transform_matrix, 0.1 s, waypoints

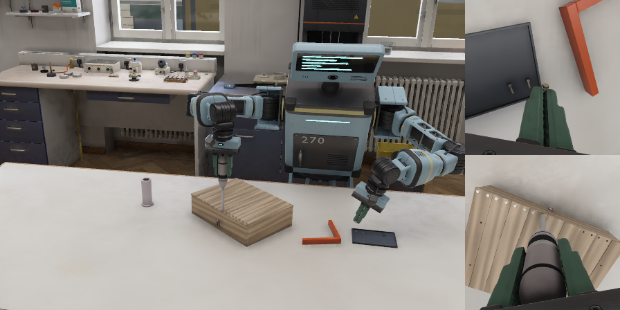R 570 -346 990, 1 0 -100, -9 -100 0, 33. L 503 119 821, -8 -33 -94, -39 -86 33, 2. Base. Camera 2054 -68 1643, -92 -15 -37, -17 99 1
right matrix: 0.996 -0.090 0.005 0.570 -0.090 -0.996 0.002 -0.346 0.005 -0.003 -1.000 0.990; gripper: 0.033
left matrix: 0.918 -0.388 -0.084 0.503 -0.393 -0.859 -0.328 0.119 0.055 0.334 -0.941 0.821; gripper: 0.002
base: 0.000 0.000 0.000

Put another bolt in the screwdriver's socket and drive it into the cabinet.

right matrix: 0.997 -0.076 -0.001 0.570 -0.076 -0.997 0.002 -0.347 -0.001 -0.002 -1.000 0.985; gripper: 0.000
left matrix: 0.709 -0.701 -0.081 0.519 -0.600 -0.538 -0.592 0.021 0.371 0.468 -0.802 0.841; gripper: 0.000
